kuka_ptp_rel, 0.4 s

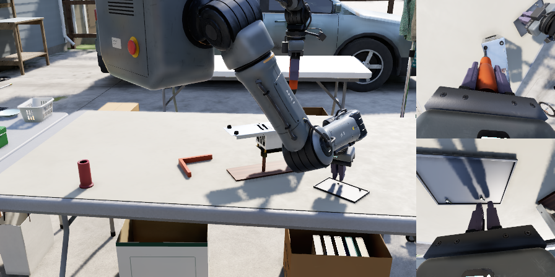R joints 21 21 -25 79 -50 -56 53, 558 -182 31, 35 13 -93, -35 94 0, 12. L joints 118 2 -129 77 -59 35 -60, 561 42 332, 0 0 -100, -70 -71 0, 35. Torso joints 484. Base. Camera -522 -924 642, 55 75 -36, 80 -60 -2

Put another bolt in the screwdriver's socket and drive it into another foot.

L: PTP_REL {A1 -0.92, A2 -1.28, A3 -0.60, A4 -2.33, A5 0.18, A6 0.62, A7 -0.65}
L: GRIP(24.6)
